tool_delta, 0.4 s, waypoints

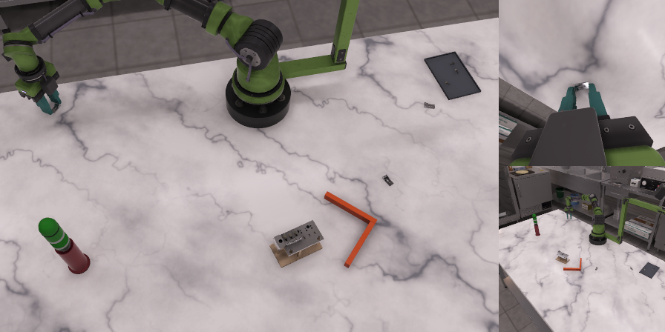R -523 1083 821, 0 100 0, -43 0 -90, 27. Camera 1096, 0 86 50, 100 0 0

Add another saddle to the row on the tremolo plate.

R502500481500500501473
